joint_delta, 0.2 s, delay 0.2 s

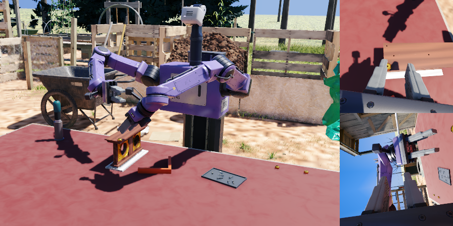R joints 140 62 31 116 61 -36 149, 534 -122 281, 42 91 0, 0 0 -100, 30. L joints 118 0 32 51 40 -78 112, 619 -43 181, -10 -70 -71, -99 14 0, 35. Torso joints 629. Base. Camera 1642 650 593, -86 -43 -27, -45 89 2

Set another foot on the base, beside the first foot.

R499502501501502502496500 L514599508584485353399504 B500500500
